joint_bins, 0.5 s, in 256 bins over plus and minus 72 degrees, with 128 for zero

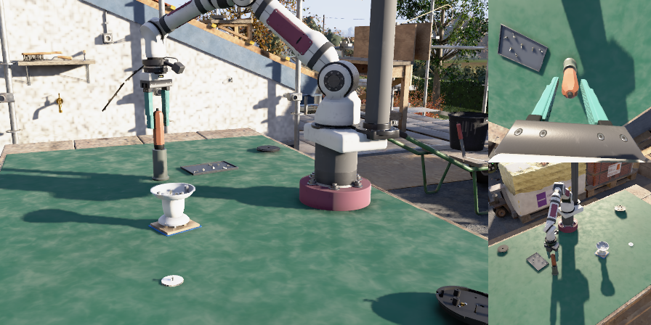R joints 44 43 71 -22 77 -6, 358 -343 159, 0 0 -100, 86 51 0, 44. Camera 615 1044 391, -33 -91 -24, -94 34 -1

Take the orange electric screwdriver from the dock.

128 129 129 129 126 129 140
